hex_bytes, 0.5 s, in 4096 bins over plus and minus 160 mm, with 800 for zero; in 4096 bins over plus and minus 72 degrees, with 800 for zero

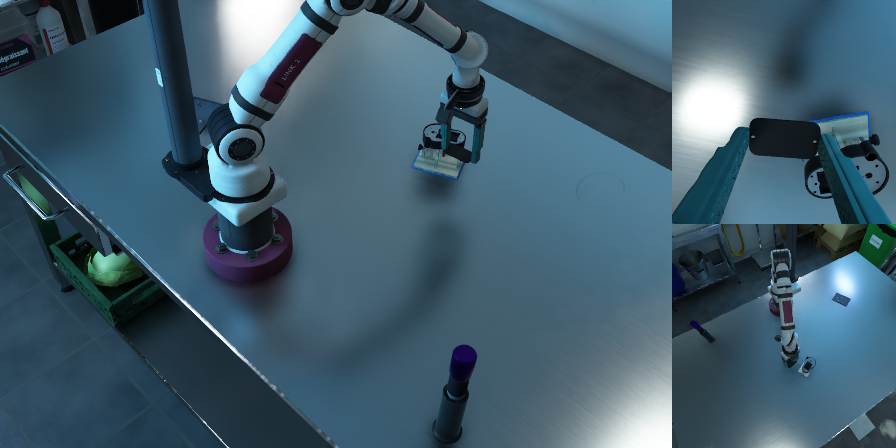R 255 979 1129, 8 99 6, -78 2 63, 58. Camera 1102, 1 73 69, 100 -1 0

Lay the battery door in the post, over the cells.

528AB290E7ED7DB65B576
